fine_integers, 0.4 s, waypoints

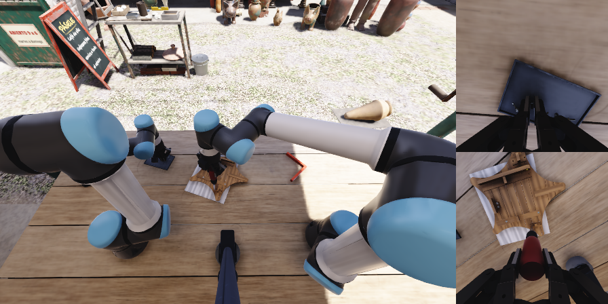R 285 61 211, -2 0 -100, -57 -82 1, 34. L 473 362 30, 0 0 -100, -9 100 0, 6. Camera -87 -1 855, 59 0 -81, -1 -100 0
28473,6082,21128,29915,-9437,-330,3430,47291,36195,2978,1358,-31348,46,604

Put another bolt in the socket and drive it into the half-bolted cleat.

28448,6047,20682,29947,-9456,-277,0,47193,36202,2950,1362,-31337,33,1022
